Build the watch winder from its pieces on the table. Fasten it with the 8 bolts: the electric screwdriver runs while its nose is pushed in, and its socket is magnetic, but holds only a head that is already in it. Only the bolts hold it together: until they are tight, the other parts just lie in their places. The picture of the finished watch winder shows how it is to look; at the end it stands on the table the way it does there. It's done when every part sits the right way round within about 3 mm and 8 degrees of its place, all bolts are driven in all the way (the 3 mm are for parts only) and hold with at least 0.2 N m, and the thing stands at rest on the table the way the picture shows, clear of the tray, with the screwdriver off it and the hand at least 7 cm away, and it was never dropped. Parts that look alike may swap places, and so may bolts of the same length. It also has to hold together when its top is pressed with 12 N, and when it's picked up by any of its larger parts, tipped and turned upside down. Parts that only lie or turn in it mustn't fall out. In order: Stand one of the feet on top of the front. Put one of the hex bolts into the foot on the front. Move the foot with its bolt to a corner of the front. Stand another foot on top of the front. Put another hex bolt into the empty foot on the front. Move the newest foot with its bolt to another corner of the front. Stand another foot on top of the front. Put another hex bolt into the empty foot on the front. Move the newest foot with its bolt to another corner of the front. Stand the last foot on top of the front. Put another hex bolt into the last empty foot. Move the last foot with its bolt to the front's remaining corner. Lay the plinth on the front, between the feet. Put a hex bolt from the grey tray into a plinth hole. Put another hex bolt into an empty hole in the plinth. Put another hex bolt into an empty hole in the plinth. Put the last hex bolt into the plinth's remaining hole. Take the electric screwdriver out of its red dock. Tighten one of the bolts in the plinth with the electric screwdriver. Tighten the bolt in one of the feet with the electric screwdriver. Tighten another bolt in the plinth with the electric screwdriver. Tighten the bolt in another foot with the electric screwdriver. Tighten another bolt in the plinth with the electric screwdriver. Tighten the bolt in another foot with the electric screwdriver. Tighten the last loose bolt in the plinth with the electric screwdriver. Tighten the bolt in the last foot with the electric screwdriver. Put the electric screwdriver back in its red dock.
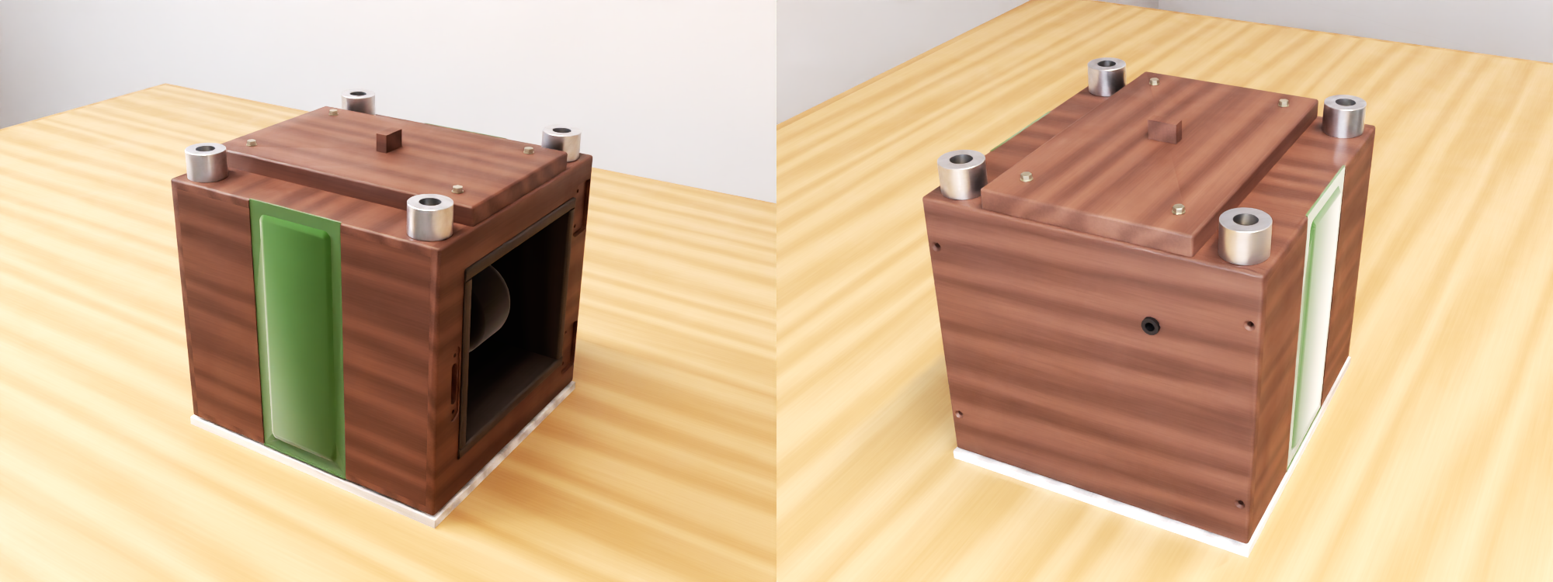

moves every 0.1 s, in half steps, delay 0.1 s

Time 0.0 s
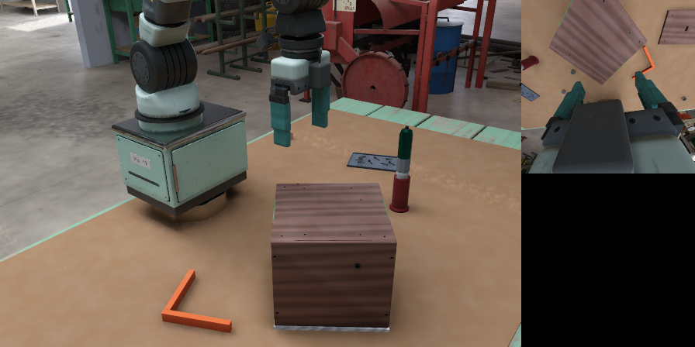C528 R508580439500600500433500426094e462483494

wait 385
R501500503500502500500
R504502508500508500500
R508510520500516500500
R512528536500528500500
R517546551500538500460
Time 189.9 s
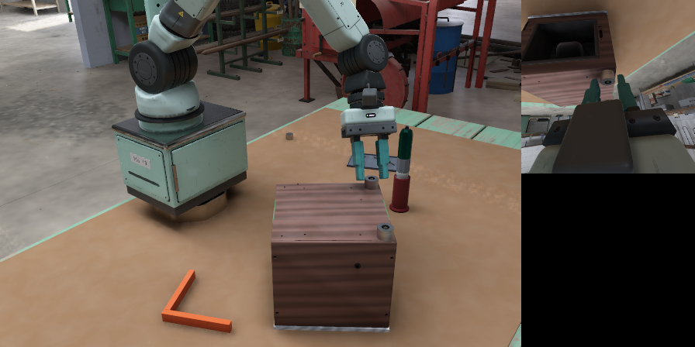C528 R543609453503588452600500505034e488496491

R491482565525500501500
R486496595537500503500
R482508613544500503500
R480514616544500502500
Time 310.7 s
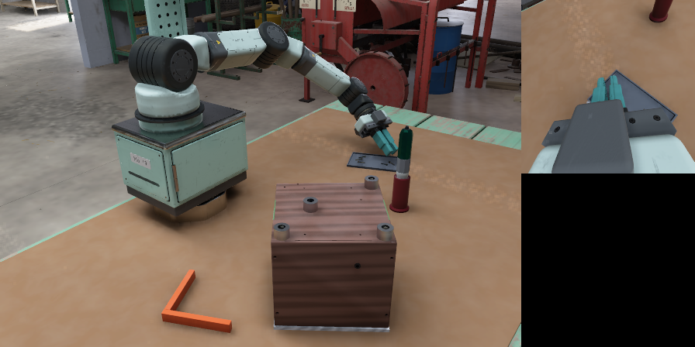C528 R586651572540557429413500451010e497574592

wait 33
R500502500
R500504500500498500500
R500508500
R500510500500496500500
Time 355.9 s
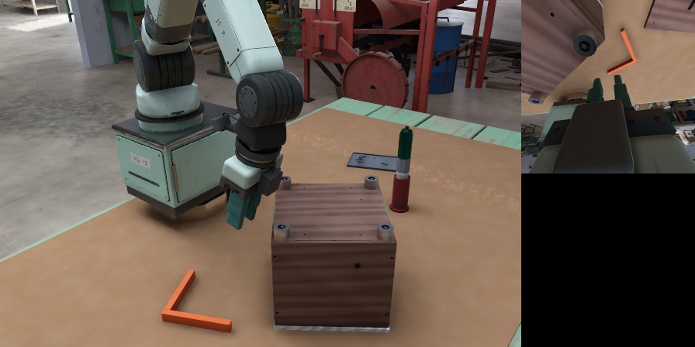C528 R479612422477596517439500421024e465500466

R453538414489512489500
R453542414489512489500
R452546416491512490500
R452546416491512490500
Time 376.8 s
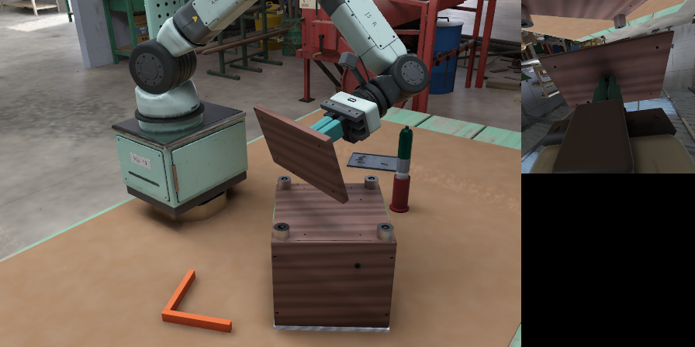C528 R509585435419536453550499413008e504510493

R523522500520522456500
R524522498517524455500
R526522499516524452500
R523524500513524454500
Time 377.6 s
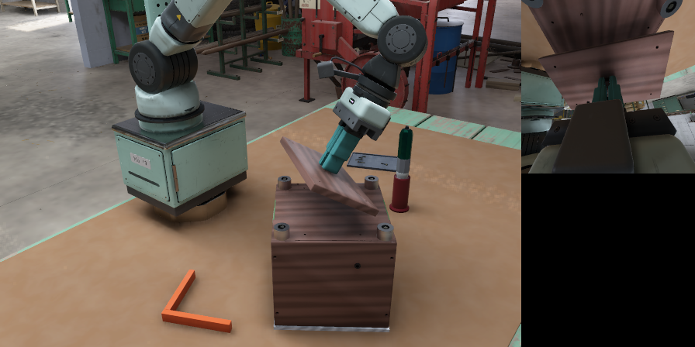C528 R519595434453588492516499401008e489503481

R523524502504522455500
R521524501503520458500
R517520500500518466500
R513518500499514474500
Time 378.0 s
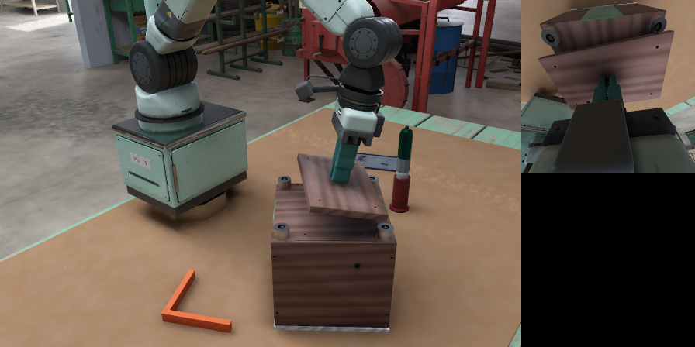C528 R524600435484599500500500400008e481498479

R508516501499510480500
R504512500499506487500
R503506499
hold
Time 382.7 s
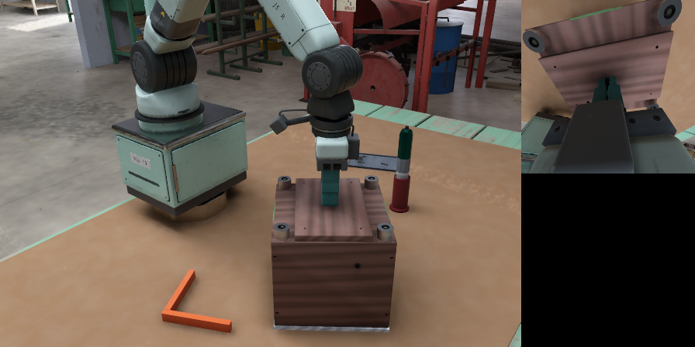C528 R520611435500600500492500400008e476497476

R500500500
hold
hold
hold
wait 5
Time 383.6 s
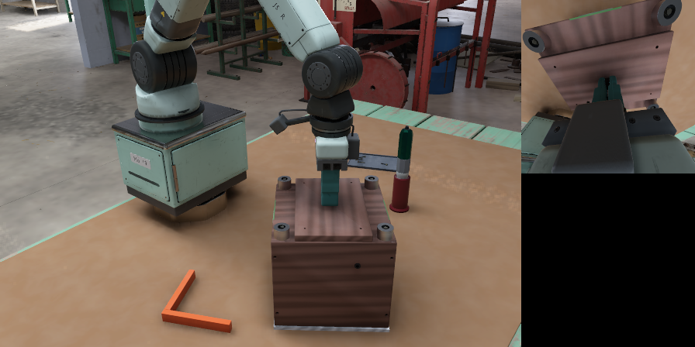C528 R520611435500600499491499400008e476497476

R500500500500502500515
hold
R500500500500500500500
hold
hold
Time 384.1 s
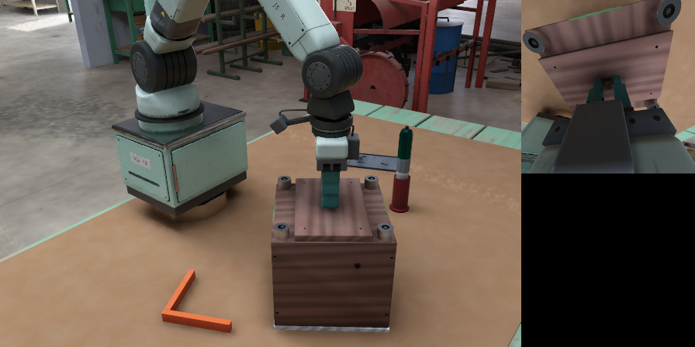C528 R520611435500600499491499400023e476497476

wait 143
R500486500
R499468502
R504462512501500498500
R510468529500502494487
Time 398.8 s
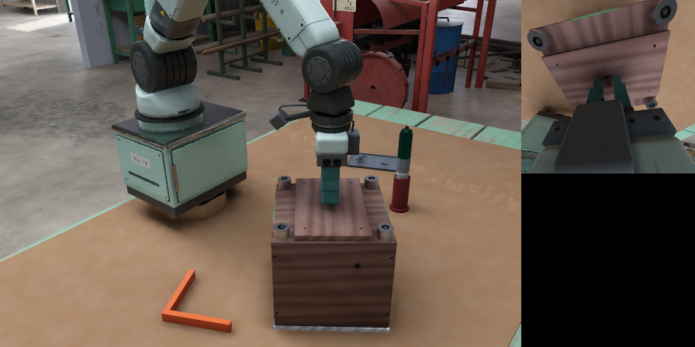C528 R520608435500600500491500400023e475496477

R517482558500502489500
R527496583497502484500
R532506597499502480500
R533512600499504478500
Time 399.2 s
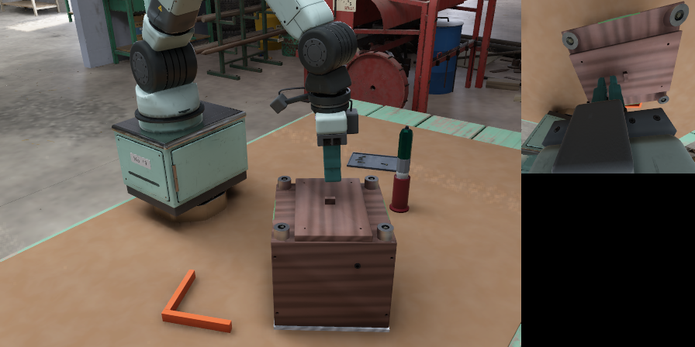C528 R523604446507600499490499401009e472490484

R533516600497504480500
R533520602497504480500
R533522602499502480500
R534524604499502480500
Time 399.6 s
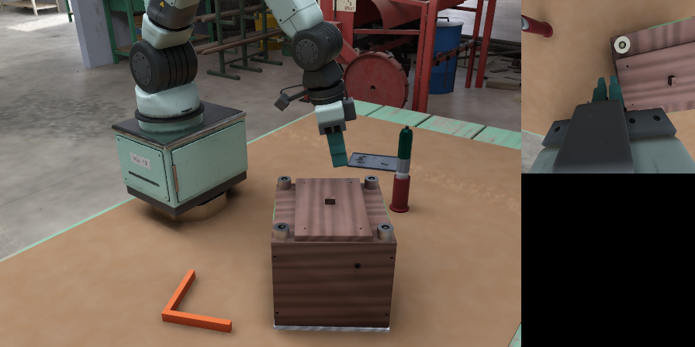C528 R530607467522597496487499401009e471487492

R535524601497502480500
R533526600497504480500
R530528598499504480500
R531528601498502482500
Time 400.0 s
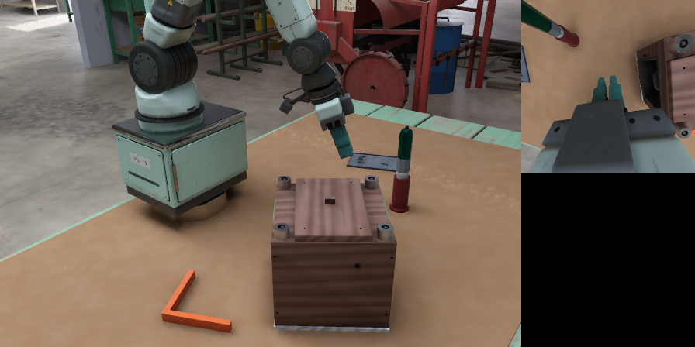C528 R537613489536593494485499401009e478487501

R530530598496502482500
R531530601497502480500
R530532598497504480500
R527532593496504482500
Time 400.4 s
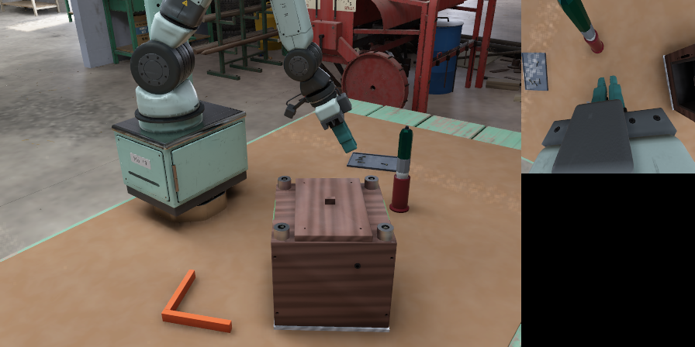C528 R544619510548587492483500401009e489491514

R528536598496502482500
R530536598496502482500
R530538598496504482500e549556574
R528540596496502482500
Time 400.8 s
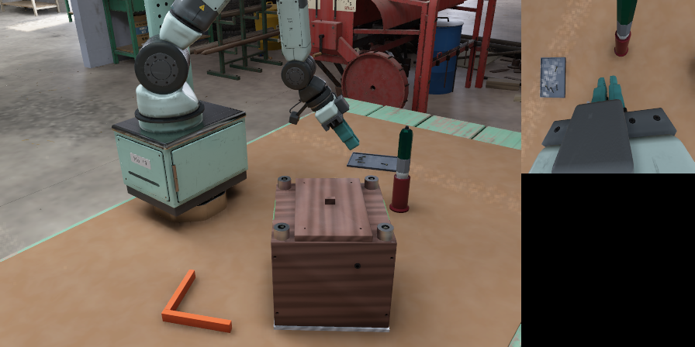C528 R550626530559580488480500402009e500499530

R528542596496502482500
R528540596496502482500
R530542597496502482500
R531544595496502482500
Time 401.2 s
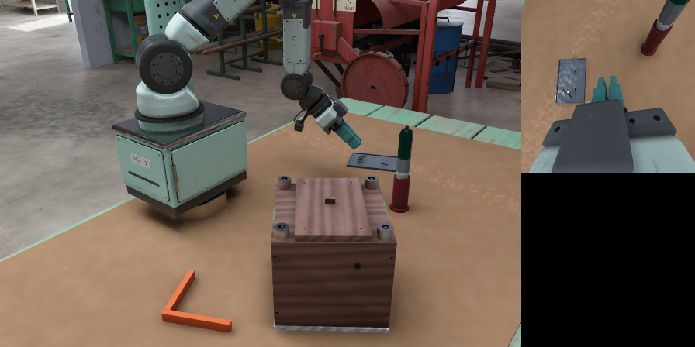C528 R556635551569571484478500402009e508513547

R530544586498504482500
R524544579497502484500
R519542565498502489500
R514540548497500490500
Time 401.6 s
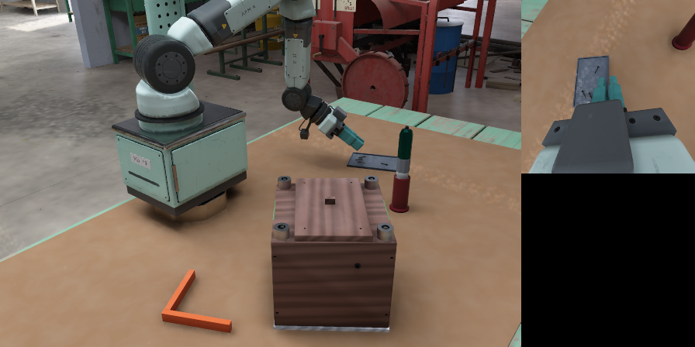C528 R562644569577561481476500403009e511528563

R509532527
R503524514499500497500
R502512505501500498500
hold
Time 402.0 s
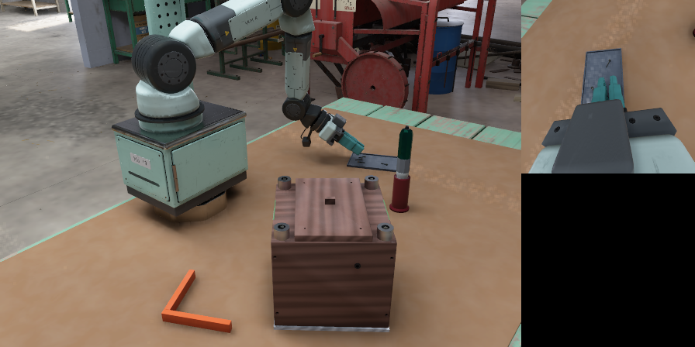C528 R564651576579557480475500403009e511538569

hold
hold
hold
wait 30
R500502500500498500500
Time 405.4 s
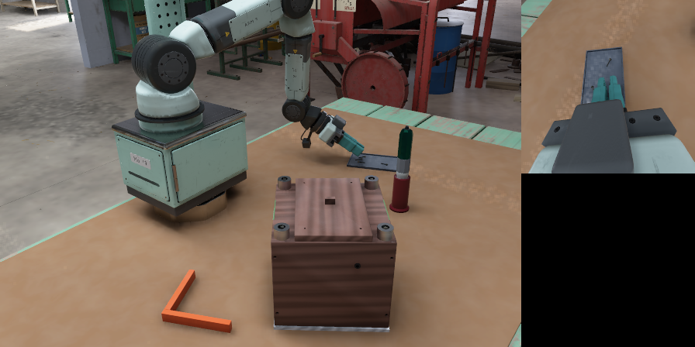C528 R564651576580557480476500403009e512539569

R500506500500496500500
R501510498500496500500
R501510498
R500510500500498500500
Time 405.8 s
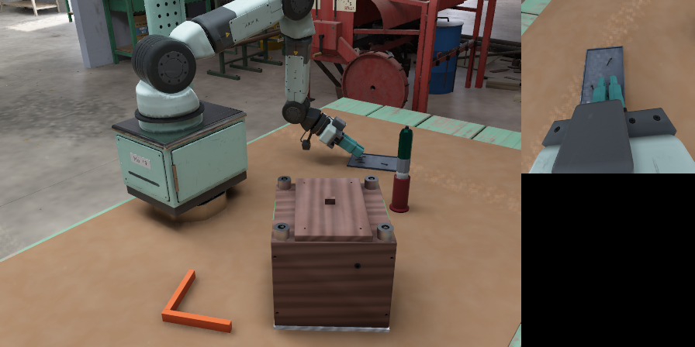C528 R564653576580557482478500402009e512539569

R500512500
R500512500
R500510500
R499508502
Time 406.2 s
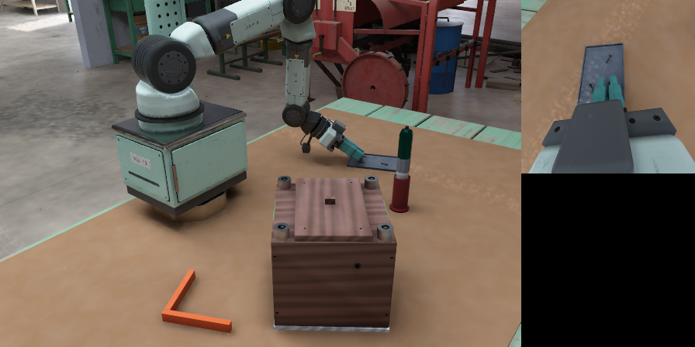C528 R564655576580557482479500402009e513542569

R499508502
R500510500
R501512498
R501510498
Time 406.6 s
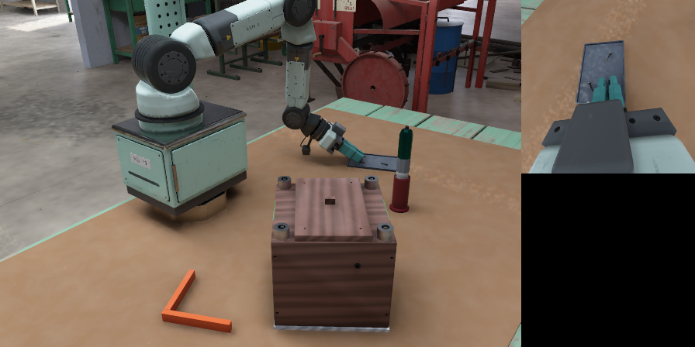C528 R564657576580557483479500402009e513543570

R500510500
hold
R498500499
hold
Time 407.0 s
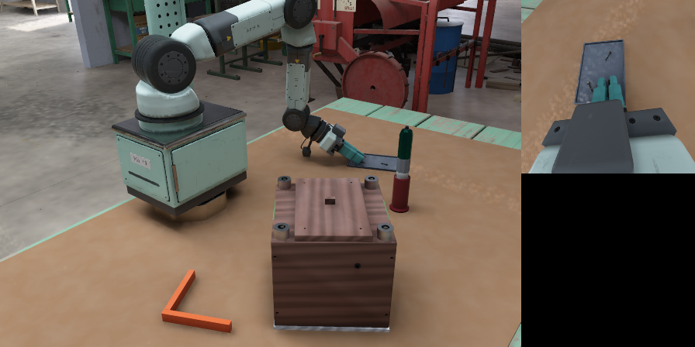C528 R564658576581556482479500402009e513545570

hold
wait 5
R499500502
hold
hold
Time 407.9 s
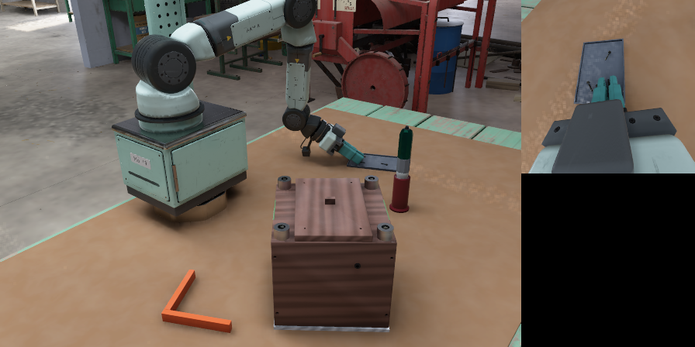C528 R564658576580557483479500402009e513544570

hold
hold
hold
R500500500500500500491
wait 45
R500498500
R499490497
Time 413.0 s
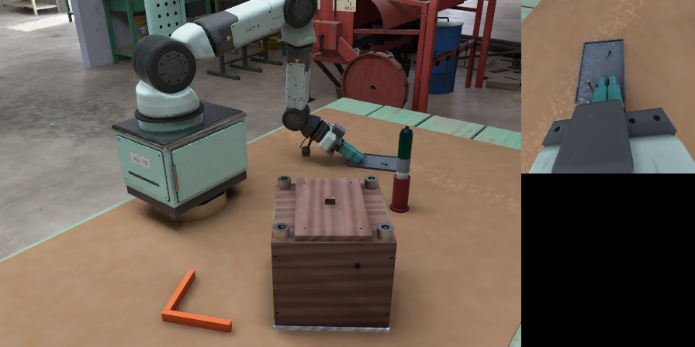C528 R564658576580557483479500402006e513544570

R498480493501496503500
R494470476501490509500
R491462456503484516500
R487456438502478522500
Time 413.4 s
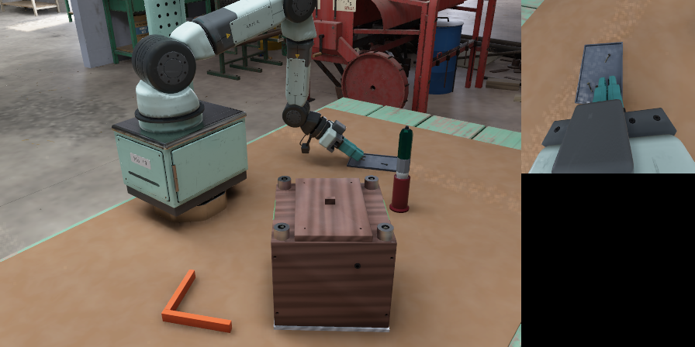C528 R563654574579559485482500402006e513539567

R484452423503472527500
R481454418502470529500
R481454414500468530500
R483456415498468529500
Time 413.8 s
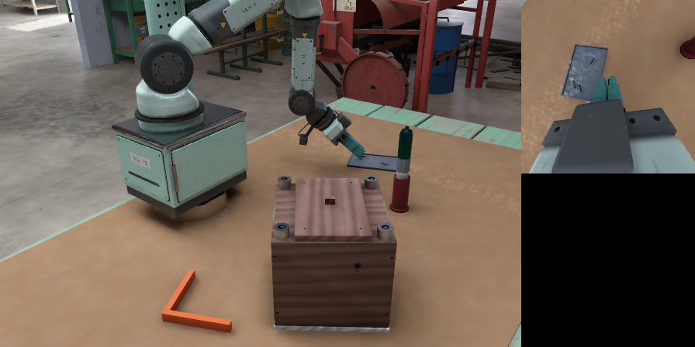C528 R560644559569573500501500400006e514521548

R482456412495468530500
R479454413495468530500
R478452411493466531500
R476456410491466531500
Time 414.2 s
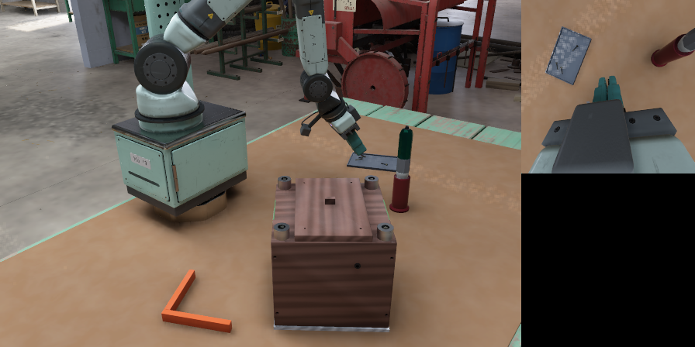C528 R556635541550586512524500403006e507506524

R478454404489466530500
R478454404485466529500
R481452403483464530500
R479454407483462530500
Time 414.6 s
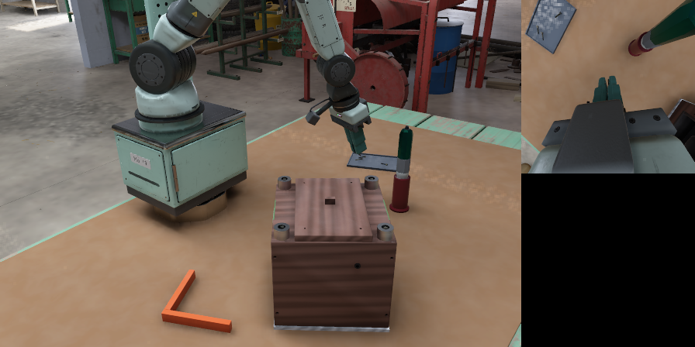C528 R551625521527595514547499412006e496498502

R477454408481462529500
R477456406477462528500
R479458407473462526500
R478460404471460526500
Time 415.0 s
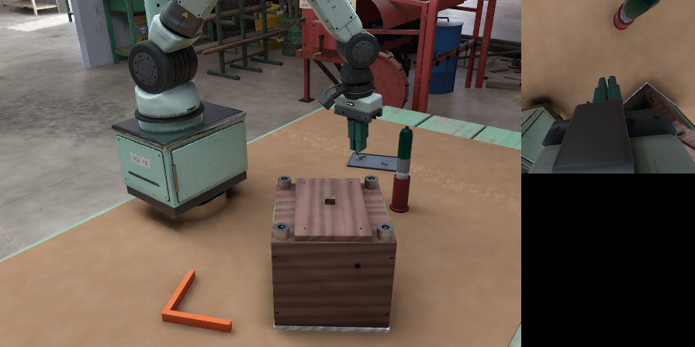C528 R546615501504600504570500428006e489496493

R477460402470460523500
R474466403470460519500
R472468402466460517500
R473476411467464515500
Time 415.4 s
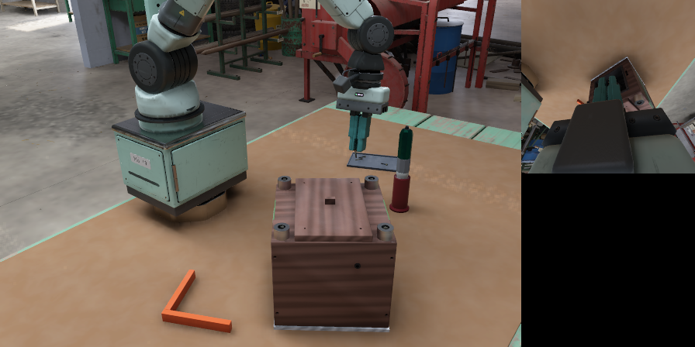C528 R540607480490598481587500451006e487494494

R478484421471466510500
R483498438476472508500
R488506453481480506500
R493512472489488502500
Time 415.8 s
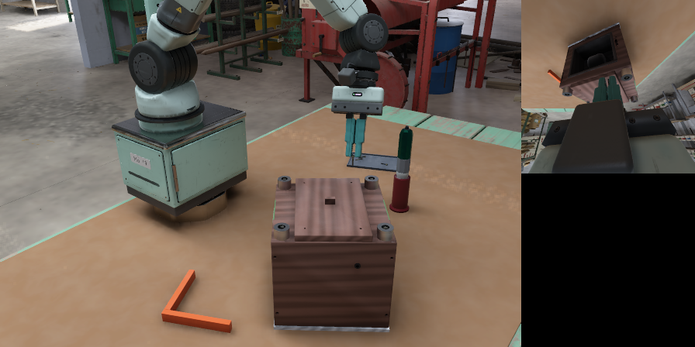C528 R535604464489590459596500474006e485493496

R496514488496494500500
R499510497
hold
hold
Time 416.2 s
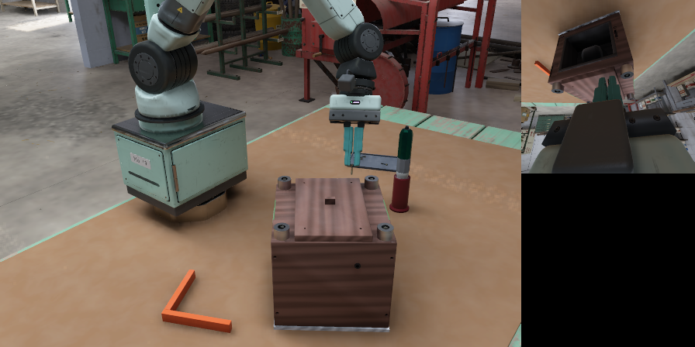C528 R534606460490588453598500479006e486493496

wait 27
R499502497
R498502493
R497504490
R498502489
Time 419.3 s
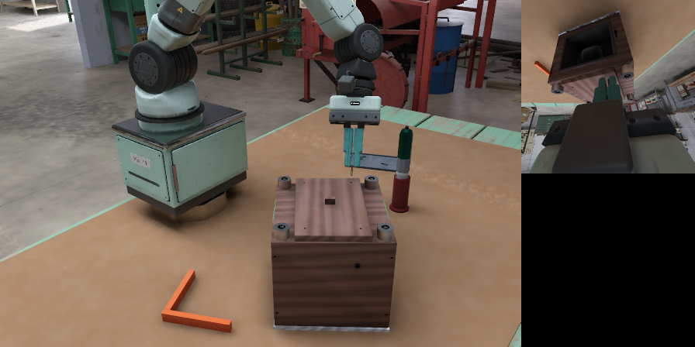C528 R534606459490588453598500479006e486494495

R497502490
R499502491
R499504491
R498506493
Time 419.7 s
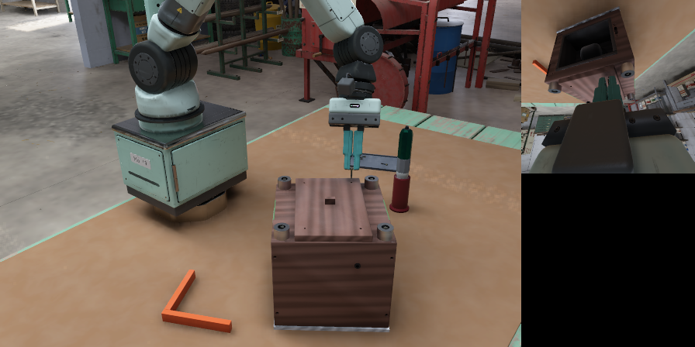C528 R533607457490588453598500479006e486494495

R500508496
R498508499
R500506500
R500504500
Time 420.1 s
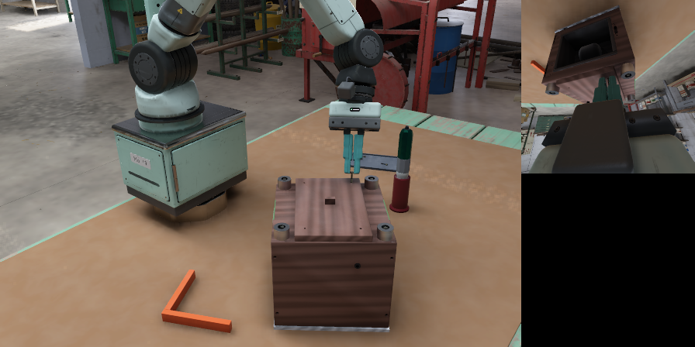C528 R533608456490588453598500479006e487495494

R500506500
R500506500
R500506500
hold
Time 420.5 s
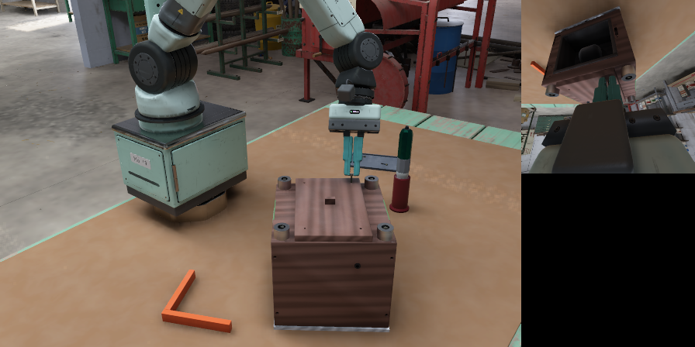C528 R533609456490588453598500479006e488495494

hold
hold
hold
R500500500498500499514
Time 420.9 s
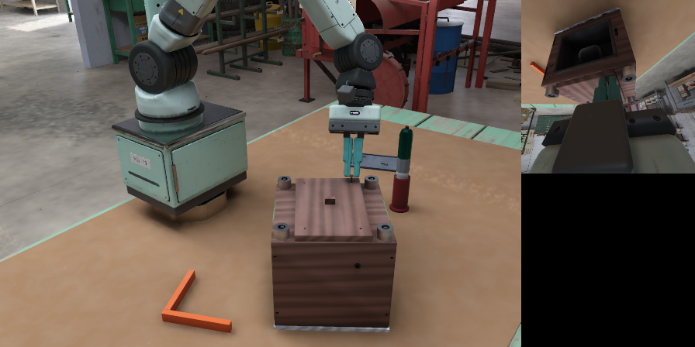C528 R533610456490588453598500479006e488495494

R500500500498500499505
R500500500500500500500
R500500500
hold
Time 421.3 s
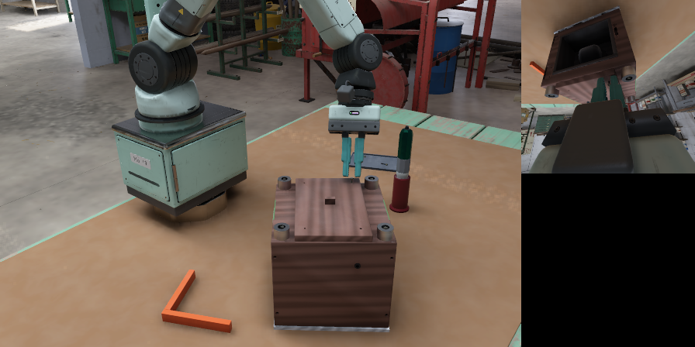C528 R533610456490588453598500479011e488495494

hold
hold
hold
hold
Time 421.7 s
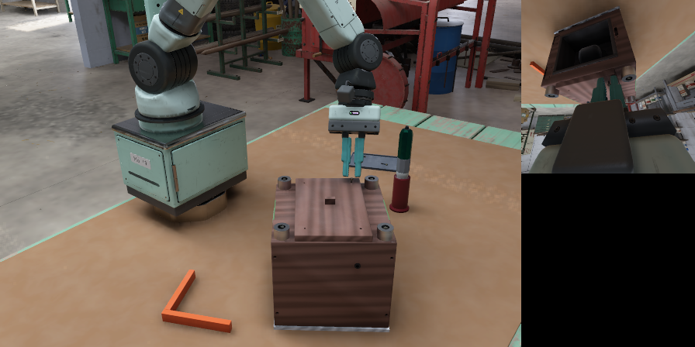C528 R533610456490588453598500479011e488495494

hold
hold
hold
hold
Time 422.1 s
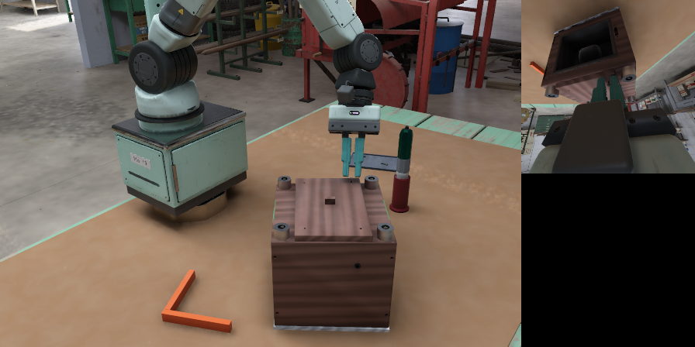C528 R533610456490588453598500479011e488495494

hold
hold
hold
hold
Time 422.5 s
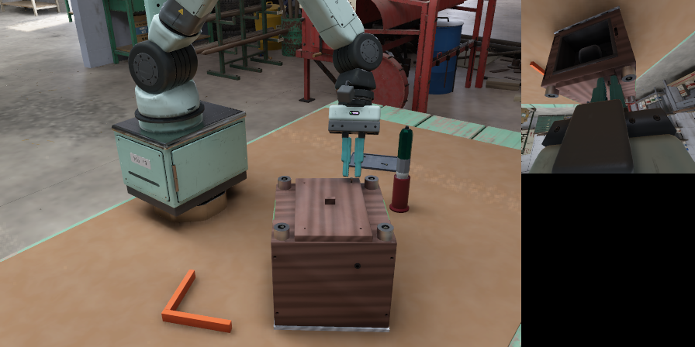C528 R533610456490588453598500479011e488495494

hold
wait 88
R500494500
R500484500
R506476517503496499500
